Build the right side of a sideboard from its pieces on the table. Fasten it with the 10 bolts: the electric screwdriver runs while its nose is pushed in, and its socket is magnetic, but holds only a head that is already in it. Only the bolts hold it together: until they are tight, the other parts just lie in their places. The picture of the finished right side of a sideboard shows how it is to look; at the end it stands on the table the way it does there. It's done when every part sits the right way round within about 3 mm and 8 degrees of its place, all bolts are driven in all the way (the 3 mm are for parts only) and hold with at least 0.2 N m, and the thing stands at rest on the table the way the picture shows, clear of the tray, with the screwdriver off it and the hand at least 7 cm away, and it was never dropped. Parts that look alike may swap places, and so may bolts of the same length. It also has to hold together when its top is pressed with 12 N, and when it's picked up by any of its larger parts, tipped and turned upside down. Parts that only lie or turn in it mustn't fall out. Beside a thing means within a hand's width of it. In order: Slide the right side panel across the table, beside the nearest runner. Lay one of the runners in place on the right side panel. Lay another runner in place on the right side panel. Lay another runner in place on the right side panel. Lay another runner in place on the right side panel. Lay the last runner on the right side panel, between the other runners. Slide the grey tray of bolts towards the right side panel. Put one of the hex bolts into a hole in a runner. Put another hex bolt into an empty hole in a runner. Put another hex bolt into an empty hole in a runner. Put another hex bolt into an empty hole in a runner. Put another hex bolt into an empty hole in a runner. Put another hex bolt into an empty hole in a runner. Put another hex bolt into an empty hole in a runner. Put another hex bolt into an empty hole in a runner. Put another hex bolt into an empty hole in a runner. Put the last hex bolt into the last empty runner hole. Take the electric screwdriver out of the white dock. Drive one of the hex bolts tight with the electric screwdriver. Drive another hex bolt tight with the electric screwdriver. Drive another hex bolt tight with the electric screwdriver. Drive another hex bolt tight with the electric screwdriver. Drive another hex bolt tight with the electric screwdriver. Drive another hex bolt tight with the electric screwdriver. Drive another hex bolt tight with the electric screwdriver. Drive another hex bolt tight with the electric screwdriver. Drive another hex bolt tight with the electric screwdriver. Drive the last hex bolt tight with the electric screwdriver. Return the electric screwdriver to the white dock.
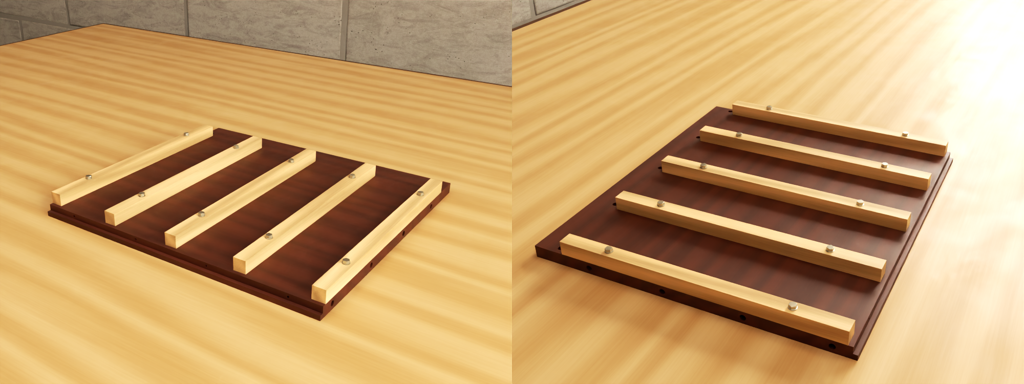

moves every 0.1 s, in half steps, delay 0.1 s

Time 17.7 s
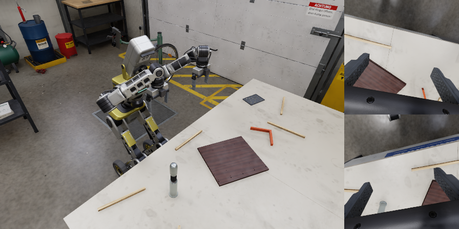C539 R484677488500600500570500572110e423655467 L545673536500600499569500572110e542651600

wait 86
R500496500 L500498500
R500488500e500488500 L500488500e500488500
R500476500e500474500 L500474500e500474500
R500464500e498462499 L500462500e502462501
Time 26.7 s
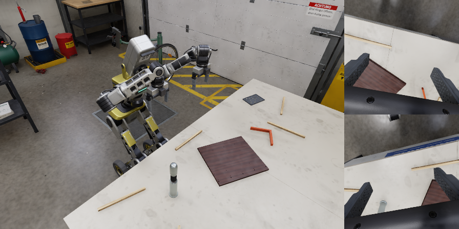C539 R484675488500600500570500572110e424654467 L545671536500600499569500572110e542650600

R500454500e500454500 L500454500e502452501
R500446500e500444500 L500446500e502444501
R500438500e499436497 L500438500e502436501
R500434500e501432496 L500434500e504430501
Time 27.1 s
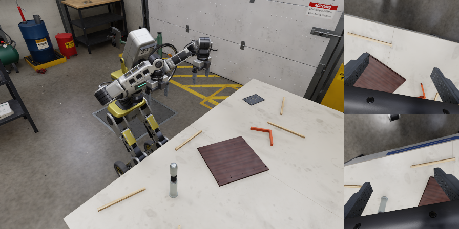C539 R484664488500600500570500572110e423644467 L545660536500600499569500572110e541641600

R500432500e501428491 L500432500e511426502
R500432500e502426487 L500434500e514424504
R500436500e500426481 L500436500e520424506
R500444500e502430475 L500442500e526428508
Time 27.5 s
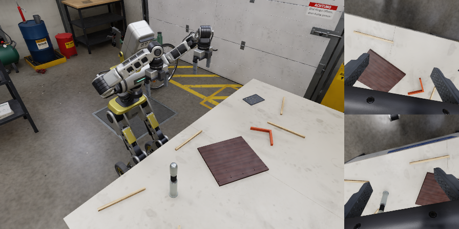C539 R484648488500600500570500572110e423627470 L545644536500600499569501572110e538624599

R502452501e504436472 L501450498e532434507
R502462501e504446469 L501462498e534444506
R500474500e504458469 L499474497e534456506
R500486500e503472471 L499486497e532470507
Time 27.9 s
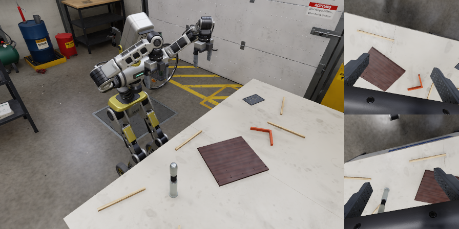C539 R484639488500600500570500572110e423618469 L545635536500600499569501572110e539615599

Re503484478 L500496500e524482507
hold
hold
hold
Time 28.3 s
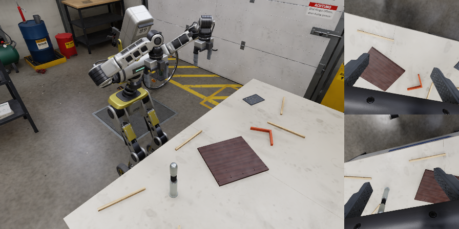C539 R484639488500600500570500572110e423616467 L545635536500600499569500572110e542613600

hold
R500498500
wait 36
L503500499
L506504499501498496500
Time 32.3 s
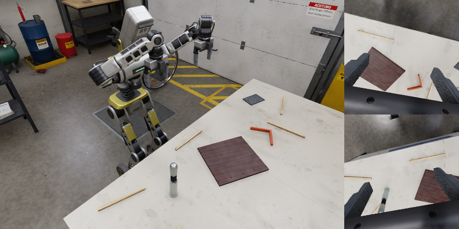C539 R484638488500600500570500572110e423616467 L545635536500600499569500572110e542613600

L508508496500496493500
L512510493499494490500
L517512492500492486500
L523514491498490482500
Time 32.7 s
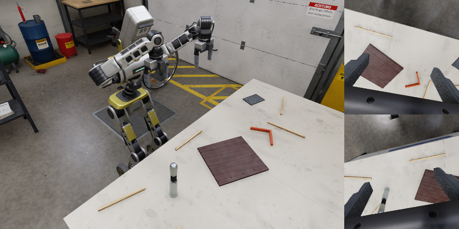C539 R484638488500600500570500572110e423616467 L547636535505600499567497574110e542613600

L525514490497490479500
L531516489498490474500
L533516486495488471500
L536516485492488468500
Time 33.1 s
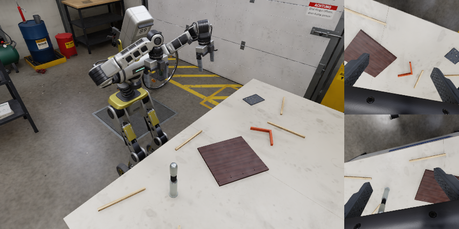C539 R484638488500600500570500572110e423616467 L553639533521598499560488579110e541613600

L538514482492490466500
L539510480491492463500
L540508476489494459500
L539504473487498458500
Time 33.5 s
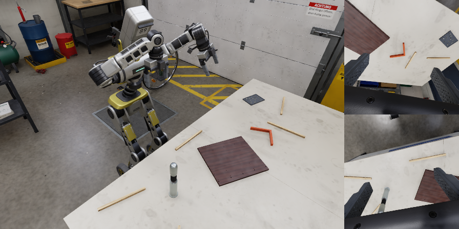C539 R484638488500600500570500572110e423616467 L561642529546589497549478584110e541613600

L536500471484502458500
L529494467481506456500
L523490462479510455500
L513488456477516456500
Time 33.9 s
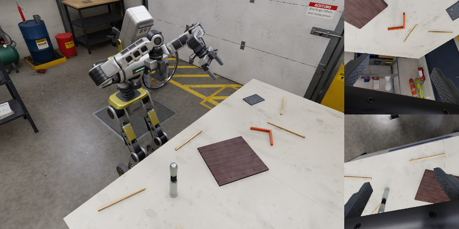C539 R484638488500600500570500572110e423616467 L569642523572568487541473587110e542613600

L501484448475524457500
L487482443476532460500e505504503
L470480437478542461500
L450480431481552463500e507508507
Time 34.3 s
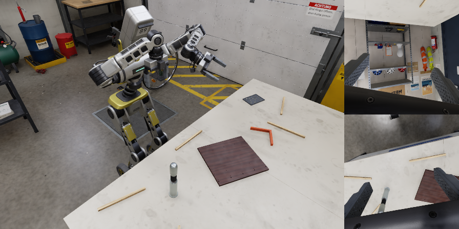C539 R484638488500600500570500572110e423616467 L569639512585538464548474584110e543614601

L430480428484560466500
L410476429488570463500e511516517
L398476437493576460500
L395474452498574456500
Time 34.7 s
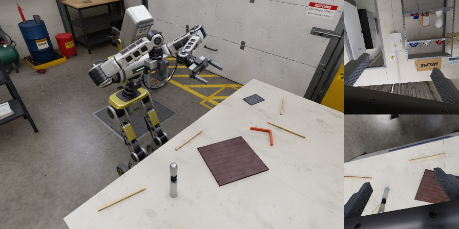C539 R484638488500600500570500572110e423616467 L551634494561508421575463555110e546618604

L396476469502570453500
L397478485503566449500
L402484500500562442500e516532527
L407494513498558438500
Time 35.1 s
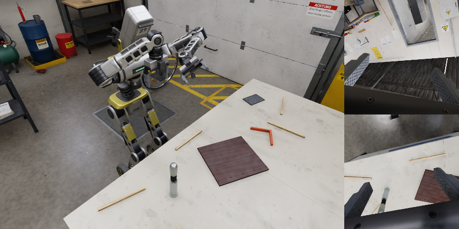C539 R484638488500600500570500572110e423616467 L531630488520496402576438518110e547622608

L415504528499554437500
L421514539498552434500
L430526547497552431500
L441540552496550430500
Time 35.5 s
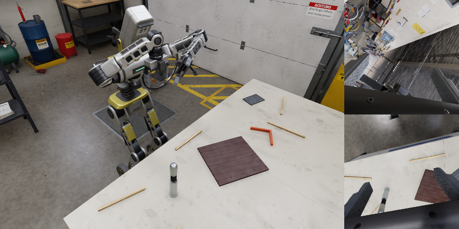C539 R484638488500600500570500572110e423616467 L512631494476498403540409492110e550628615

L453552557497546431500
L465558561499544432500
L477562564499544432500
L491566564501542436500
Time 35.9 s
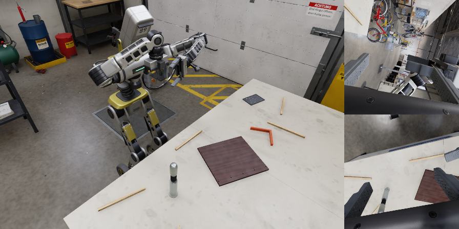C539 R484638488500600500570500572110e423616467 L501642506448518417485402488110e551634621

L504568563503538437500e501520520
L517566562505536441500
L529562562509534443500e500518514
L537556560511532447500
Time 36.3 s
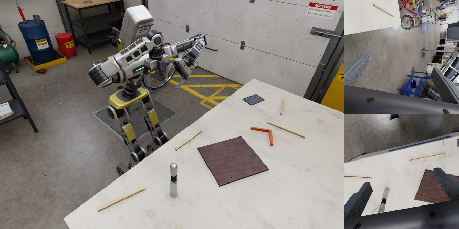C539 R484638488500600500570500572110e423616467 L501657520441547435439420497110e551639626

L545552559513530448500e499514512
L553546557515528452500
L556540556517524456500e499512509
L559532556518520459500
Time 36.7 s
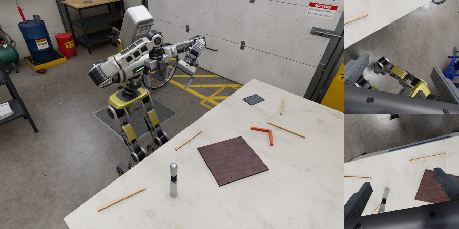C539 R484638488500600500570500572110e423616467 L511669533452574453414449508110e551642629

L560526554518518462500e499510509
L558520553518516466500
L557516552518514469500
L555510551519512472500e501508506
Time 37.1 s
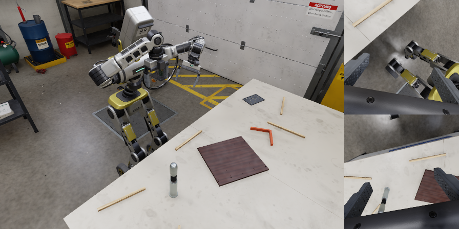C539 R484638488500600500570500572110e424617467 L524675546470591470405474515110e550644631

L550506547519510474500
L545506544519508479500
L539502543517508482500e498508503
L535498538515506484500
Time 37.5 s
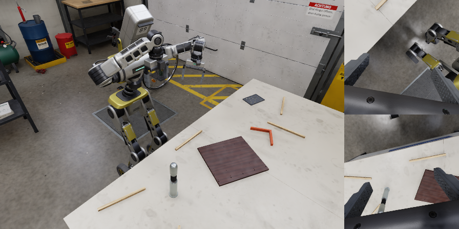C539 R484638488500600500570500572110e423616466 L535677557487598485403490520110e550645633

L530498534514504486500
L526496529512502489500
L521498523510502492500
L515498517507502493500
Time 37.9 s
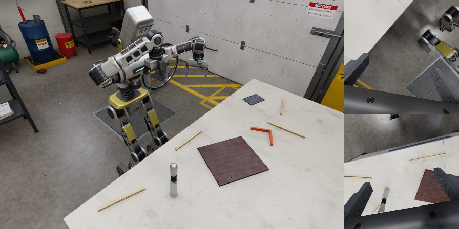C539 R484638488500600500570500572110e423616467 L542676565497600496403498523110e549646634

L511498512506502494500
L506500509
hold
L500500500e503506495
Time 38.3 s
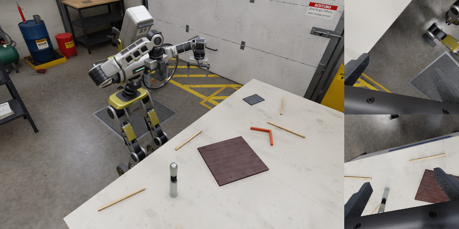C539 R484638488500600500570500572110e423616467 L544676568500600500403500524110e549646635

hold
hold
hold
hold
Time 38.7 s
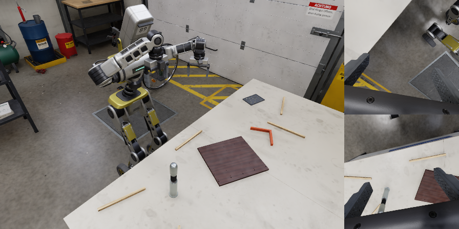C539 R484638488500600500570500572110e423616466 L544676568500600500403500524110e550647635

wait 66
B500500501
R503500502 L499500504500498500500 B502500508
R511500505500496500500 L500500514500496500500 B505500518
R523500513500492500500 L504500527500494500500 B509500530
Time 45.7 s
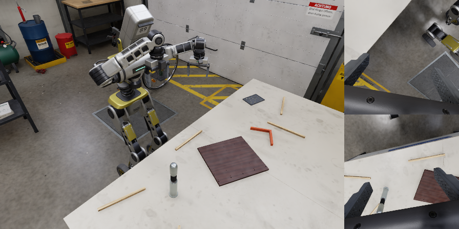C539 R486638489500600500568500573110e425616466 L544675570500600500402500522110e549647636

R527500518500490500500 L504502534500492500500 B512500541
R528500519500490500500 L500502536500490500500 B515501550
R526500519500492500500 L497500534500490500500 B517501558
R523500520500492500500 L496500531500492500500 B519501566
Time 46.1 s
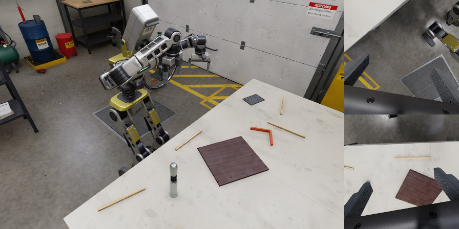C539 R510638499500600500550500587110e454615466 L548676591501600500400501499110e538648657

R518500517500492500500 L494500527500494500500 B520501572
R513500516500494500500 L495500523502494501500 B521502575
R510502514 L495500516 B522502577
R506500509500498500500 L496500509500496500500 B522502577
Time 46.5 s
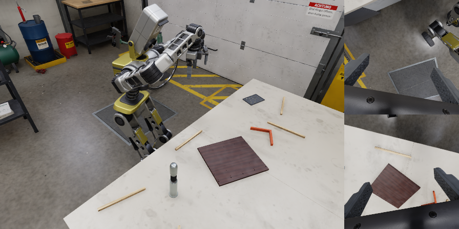C539 R532638514500600500527500596110e480615469 L547676613500600501403500475110e525649672

B521501576
R498500499 L500500500500500500500 B520501573
R496500495 L503500495500502500500 B519501568
R497500491501504498500 L507500490500504500500 B518501561
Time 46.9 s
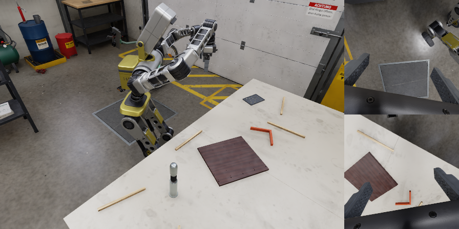C539 R551638533500600500504500600110e511615478 L543676632500600501412500453110e506649685

R495500485501506498500 L512500486500506500500 B516501553
R493500478500506500500 L514500483500506500500 B513501544
R492500476500506500500 L518500481500506500500 B509500534
R493500471500508500500 L520500477500508500500 B506500523
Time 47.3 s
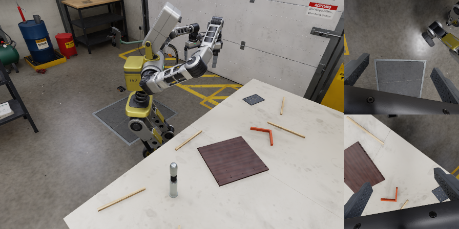C539 R560638544500600500493500600110e531615485 L541676642500600500418500443110e496649690

R492500466500510500500 L523498472500510500500 B503500512
R493500467500510500500 L526500472500510500500
R493500471500508500500 L521500476500508500500
R493498481500506500500 L514500483500506500500
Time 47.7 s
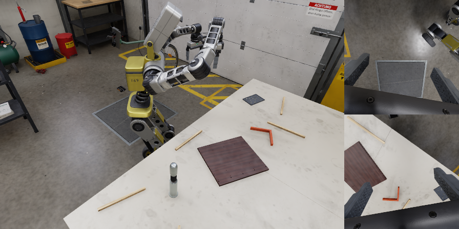C539 R561638540500600500496500600110e534616482 L545676639500600500416500447110e500648689

R497500491 L507500493
R499500497 L504500498
hold
hold
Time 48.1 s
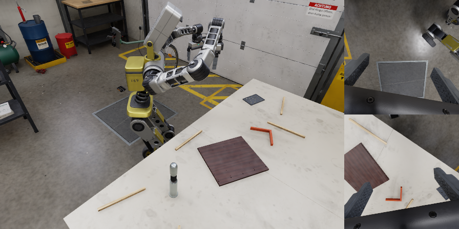C539 R560638538500600500498500600110e533616480 L546676637500600501414500448110e503647688

R500500500
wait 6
R504508491498502499500e494498491
R508518477497506498500e486494481
R513530458494512498500e473490468
R519542443492518497500e463484461
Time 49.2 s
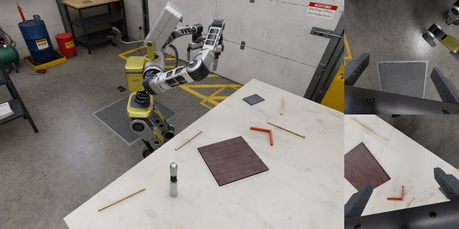C539 R561640535501600499500501600110e532616478 L546676637500600500415500448110e503647688

R522550431489520495500e458484458
R523556422489522495500e467498456
R523558422490522493500
R524558424488522492500
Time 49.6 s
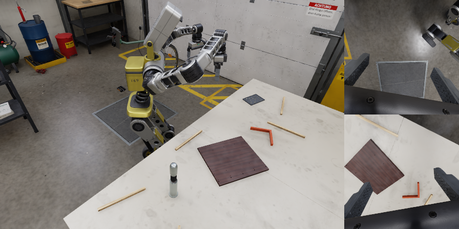C539 R566651521503600491515508598110e524614469 L546676637500600500415500448110e503647688

R525558426488522492500
R525558426488522492500
R528560425488522492500e485526471
R530560426489522491500
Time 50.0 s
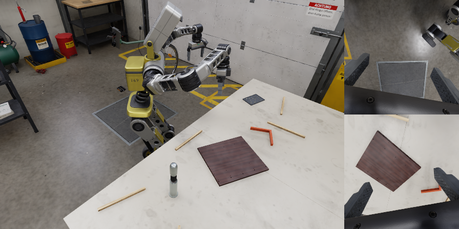C539 R572666502507598481534516593110e521622459 L546676637500600500415500448110e503647688

R529556428489522491500
R524556427489520491500
R522558423491520489500
R523560422491522489500
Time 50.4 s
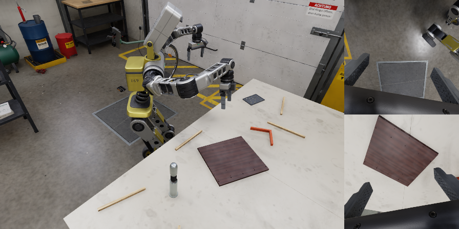C539 R578679486510596472550520584110e518629453 L546676637500600500415500448110e503647688

R526558421491522489500
R527556422491520489500
R527556422490520486500
R529558423490520486500
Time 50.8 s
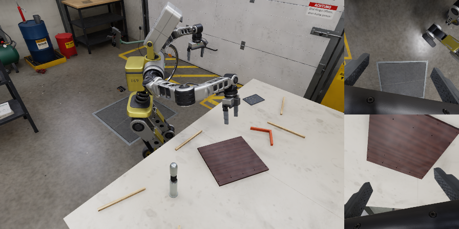C539 R583690471512593465563520575110e517634450 L546676637500600500415500448110e503647688

R526560424492520487500
R525560426493520486500
R525558426491518485500
R526556428491518485500
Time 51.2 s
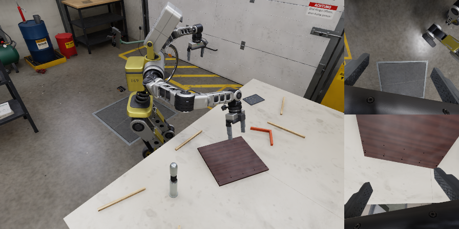C539 R590705452515589456577517561110e517642448 L546676637500600500415500448110e503647688

R527556427491520485500
R527558422491520485500
R527558422492518483500
R526558424492516483500
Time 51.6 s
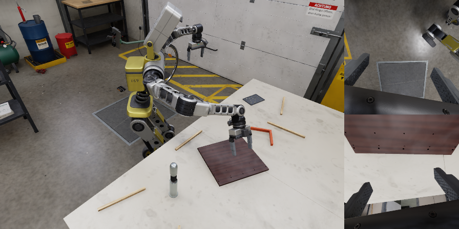C539 R596717435518583448587512548110e520648449 L546676637500600500415500448110e503647688

R524558427492516483500
R522560433492518483500
R518560452494514487500
R514558468497508491500
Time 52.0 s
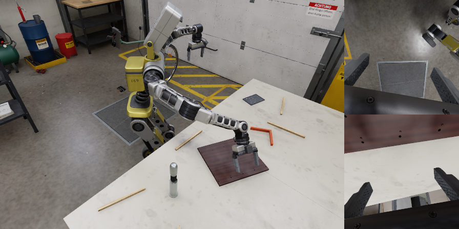C539 R600729421520578441593504537110e524655452 L546676637500600500415500448110e503647688

R509556482
R507556490499500497500
R504550498
R500540500
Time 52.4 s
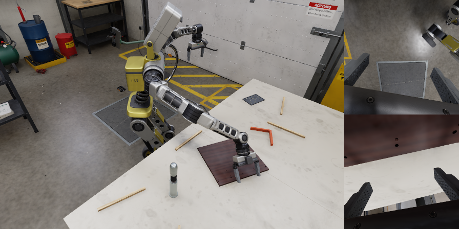C539 R602742416521577439594501534110e528663456 L546676637500600500415500448110e503647688

R499524502
hold
hold
hold
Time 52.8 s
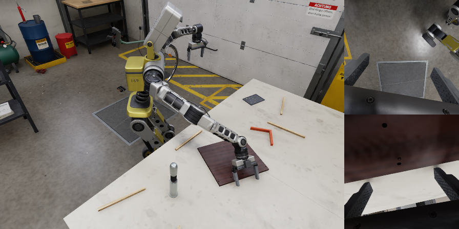C539 R602747416522577439594500534110e530667459 L546676637500600500415500448110e503647688

hold
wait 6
R497500508
R496500517
R495500523500502500500
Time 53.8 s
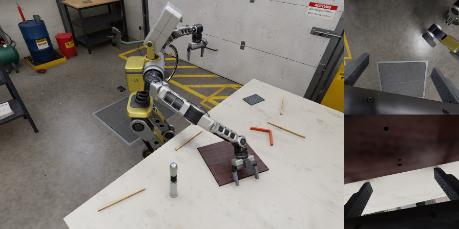C539 R602747418522577439594501534110e529666458 L546676637500600500415500448110e503647688

R495500526
R500500529504496501500
R508500534508490503500
R513502549509482504500
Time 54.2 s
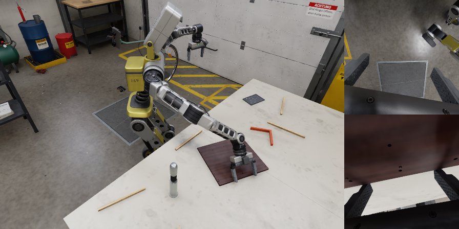C539 R601747422522578441594500535110e529665457 L546676637500600501414500448110e503647688

R516502559511478505500
R516502563514476507500
R514502567514474507500
R509502566513474509500
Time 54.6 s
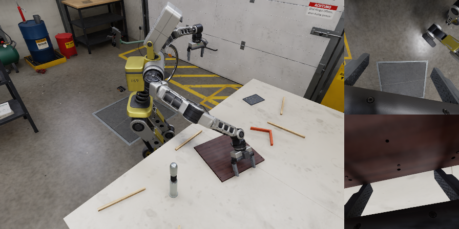C539 R604747435527583452587500549110e528663456 L546676637500600501415500448110e503647688

R507502562513476509500
R504502555512480508500
R500500548508482506500
R499500542507486504500
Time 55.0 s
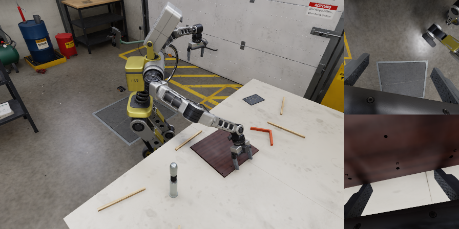C539 R605747447529589464578500563110e528662456 L546676637500600501415500448110e503647688

R498500532506488506500
R499502523
hold
R499502502502498501500
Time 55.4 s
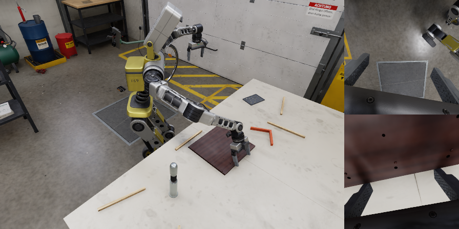C539 R605747453529590469573500568110e528661456 L546676637500600500415500448110e503647688

hold
hold
R497502501
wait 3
R498496499
R501482498
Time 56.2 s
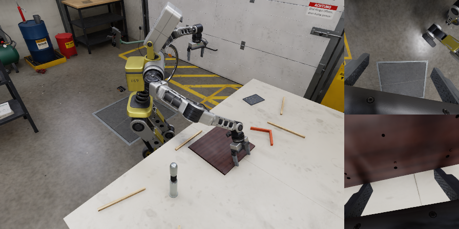C539 R605747453529591469573500568110e528661456 L546676637500600501415500448110e503647688

R501464498
R497448501
R485444512502500504500
R469446530509500508500
